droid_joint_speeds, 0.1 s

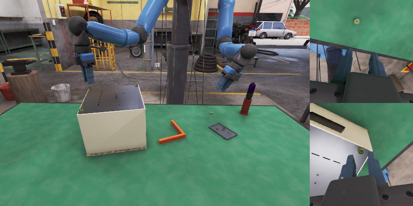R joints 64 33 73 0 -106 -1, 318 -704 246, 0 0 -100, -90 -45 0, 26. L joints -21 12 85 25 -100 21, 435 -21 157, -20 -35 -91, -3 -93 36, 34. Torso joints 802. Base. Camera 1082 -666 492, -83 32 -46, 35 94 1

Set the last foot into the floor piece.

[0.00, 0.01, 0.05, 0.00, -0.06, 0.00, 0.73, -0.64, 0.14, -0.51, -0.98, 0.52, 0.35, 0.64, 0.000, 0.000, 0.000, 0.00]
